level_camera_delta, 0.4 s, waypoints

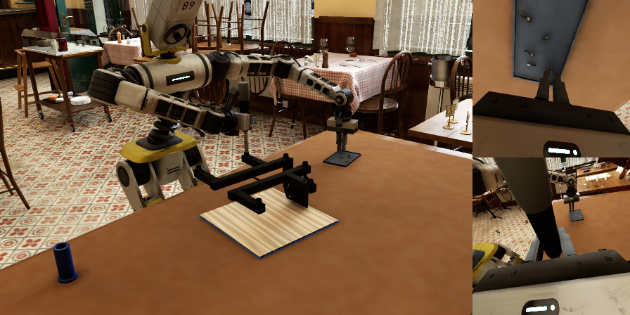R 19 421 1389, 48 25 84, 87 -1 -50, 29. L 396 665 1749, 0 100 1, -82 0 57, 8. Base. Camera 690, -2 37 93, 100 4 0

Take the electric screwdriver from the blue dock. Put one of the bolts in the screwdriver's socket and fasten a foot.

R501504500500500500471 L500500499500500500501 B500500500
